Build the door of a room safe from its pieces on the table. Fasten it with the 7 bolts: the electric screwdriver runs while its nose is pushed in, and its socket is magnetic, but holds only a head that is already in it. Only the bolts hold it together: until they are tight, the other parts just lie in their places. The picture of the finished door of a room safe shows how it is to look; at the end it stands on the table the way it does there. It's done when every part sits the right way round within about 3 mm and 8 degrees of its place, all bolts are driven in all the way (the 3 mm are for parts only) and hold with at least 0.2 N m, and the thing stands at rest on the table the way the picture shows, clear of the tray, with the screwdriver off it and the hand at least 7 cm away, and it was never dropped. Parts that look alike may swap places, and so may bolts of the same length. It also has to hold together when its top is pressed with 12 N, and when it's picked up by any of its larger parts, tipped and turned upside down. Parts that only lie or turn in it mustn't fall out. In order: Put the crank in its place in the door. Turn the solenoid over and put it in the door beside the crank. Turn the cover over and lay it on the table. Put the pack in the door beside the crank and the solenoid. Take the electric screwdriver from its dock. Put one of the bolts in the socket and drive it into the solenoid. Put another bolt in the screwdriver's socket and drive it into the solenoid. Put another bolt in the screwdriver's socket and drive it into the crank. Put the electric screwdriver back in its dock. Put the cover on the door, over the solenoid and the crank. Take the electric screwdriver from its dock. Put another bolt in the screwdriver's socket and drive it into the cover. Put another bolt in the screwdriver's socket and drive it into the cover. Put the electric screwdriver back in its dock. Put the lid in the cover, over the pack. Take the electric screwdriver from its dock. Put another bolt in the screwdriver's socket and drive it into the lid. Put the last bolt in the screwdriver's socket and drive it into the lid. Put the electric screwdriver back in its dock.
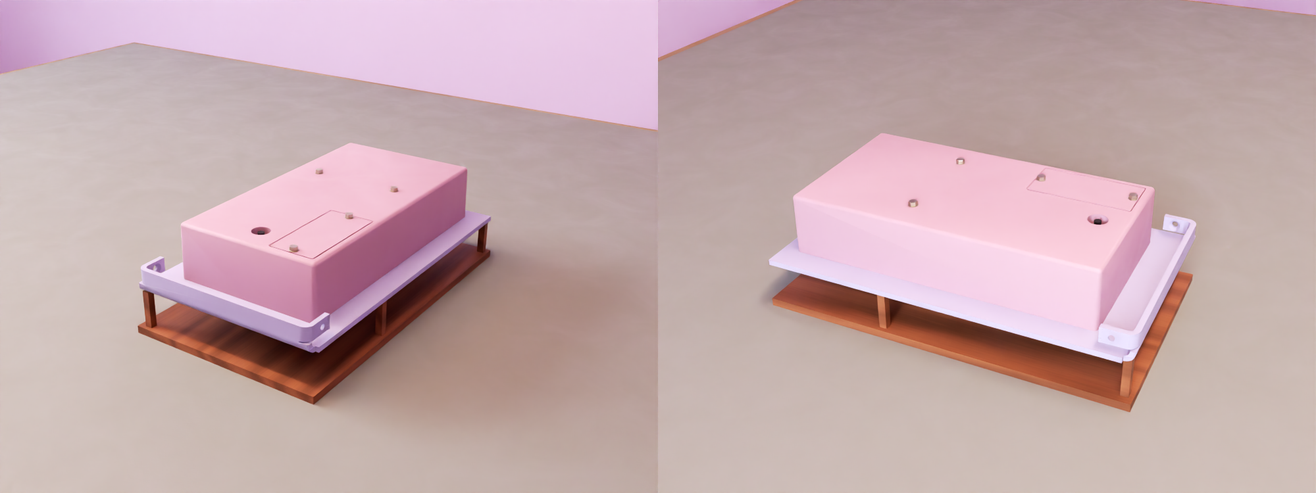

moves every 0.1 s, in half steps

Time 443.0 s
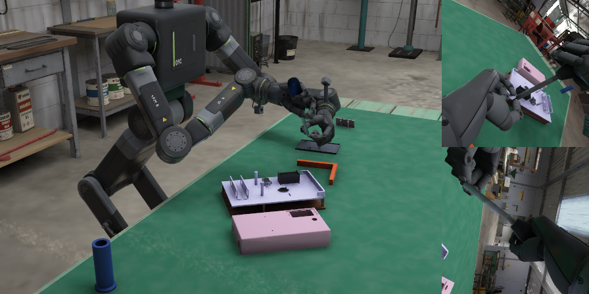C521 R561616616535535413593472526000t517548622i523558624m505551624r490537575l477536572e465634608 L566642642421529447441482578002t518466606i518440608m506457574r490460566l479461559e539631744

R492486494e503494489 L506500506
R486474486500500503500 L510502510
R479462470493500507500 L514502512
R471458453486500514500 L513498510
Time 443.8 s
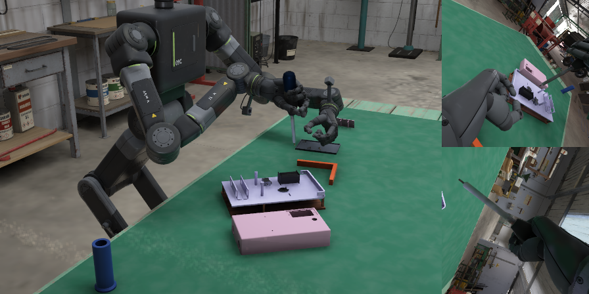C521 R551608596530519406595498530000t517548622i523558624m505551624r490537575l477536572e459627593 L569643644421529447441482578002t518466606i518440608m506457574r490460566l479461559e540630744

R469534413471500525500
R477544430477500519500
R487550457486500514500
R493550481493500507500
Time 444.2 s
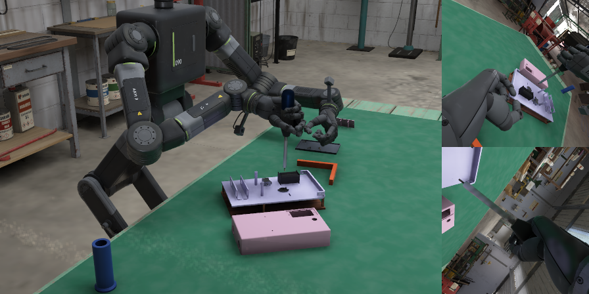C521 R547617583528509404595514529000t517548622i523558624m505551624r490537575l477536572e448623584 L569643644421529447441482578002t518466606i518440608m506457574r490460566l479461559e540630744

R497550497
R497548500
R497536503
R496526501
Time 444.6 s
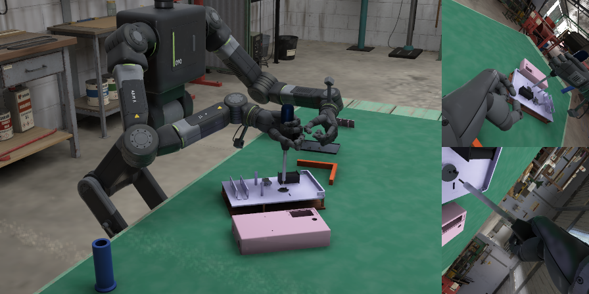C521 R547626583528508404595514529000t517548622i523558624m505551624r490537575l477536572e445626586 L569643644421529447441482578002t518466606i518440608m506457574r490460566l479461559e540630744

R497512503
hold
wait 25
R499498501
R499502501499500501500
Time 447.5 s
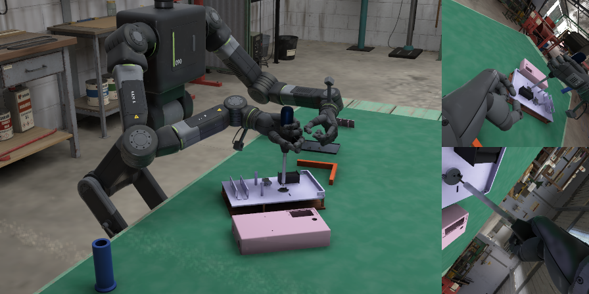C521 R547628583528508404595514529000t517548622i523558624m505551624r490537575l477536572e444626586 L569643644421529447441482578002t518466606i518440608m506457574r490460566l479461559e540630744

R499506501
R499506501
R499504501
R497502503
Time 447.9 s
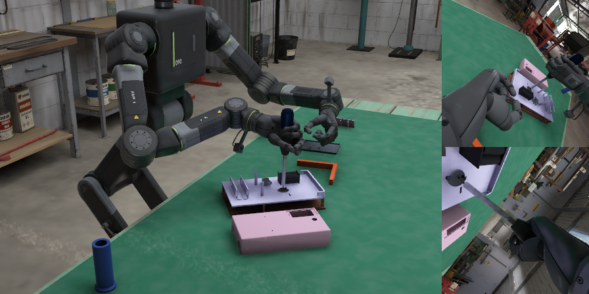C521 R547629583528507404595515529000t517548622i523558624m505551624r490537575l477536572e444627587 L569643644421529447441482578002t518466606i518440608m506457574r490460566l479461559e540630744

R497500503
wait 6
R499498501
R499500501
hold
R499502501
hold
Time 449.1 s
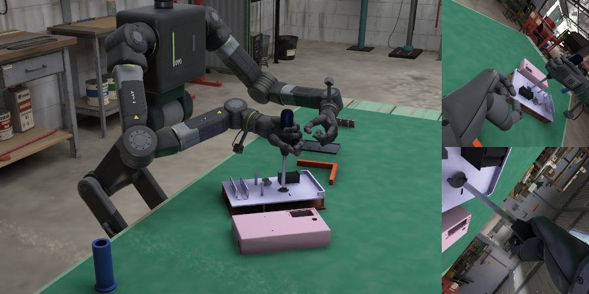C521 R547630583528508404595515529000t517548622i523558624m505551624r490537575l477536572e444627587 L569643644421529447441482578002t518466606i518440608m506457574r490460566l479461559e540630744

R499500501 L500498500
hold
R499498501
hold
hold
R497496503
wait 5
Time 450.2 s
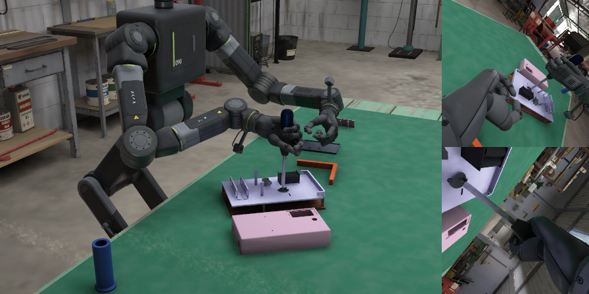C521 R547630583528508404595515529000t517548622i523558624m505551624r490537575l477536572e444627587 L570643644421529447441482578002t518466606i518440608m506457574r490460566l479461559e540630744

Re488534537
hold
R500498500
R504494496
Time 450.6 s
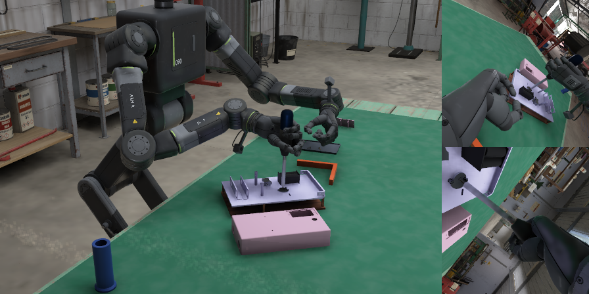C521 R547630583528507404595515529000t517548622i523558624m505551624r490537575l477536572e442631592 L570643644421529447441482578002t518466606i518440608m506457574r490460566l479461559e540630744

R506498497
R503500497
R499500501t499505498
R493500504
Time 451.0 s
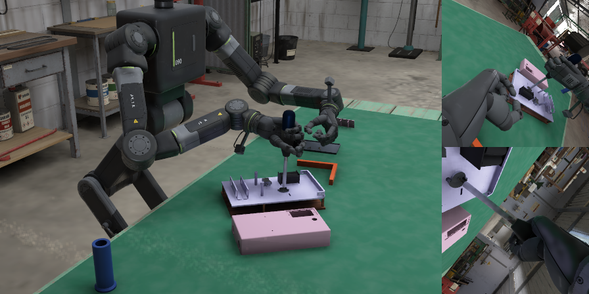C521 R548630582528508404595515529000t517548622i523558624m505551624r490537575l477536572e443631591 L570643644421529447441482578002t518466606i518440608m506457574r490460566l479461559e540630744

R491500505
R490500504
R493500504
R496500504
